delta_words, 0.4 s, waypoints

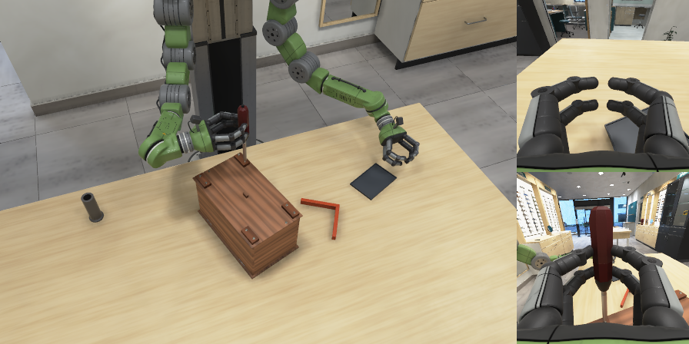R -44 878 919, 95 -9 31, 31 3 -95, 18, tips 19 -18 145, 18 16 145, -18 17 145, -18 -17 145. L 515 1129 1006, 33 26 -91, -94 0 -34, 12, tips 18 14 131, 18 -14 130, -18 -14 130, -18 14 130. Base. Camera 1988, 0 76 65, 100 0 0

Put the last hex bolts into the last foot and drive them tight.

R down 2 close 15t500522489i499467482m499467482r499533482 L right 0i500500500m500500500r500500500 B500500500
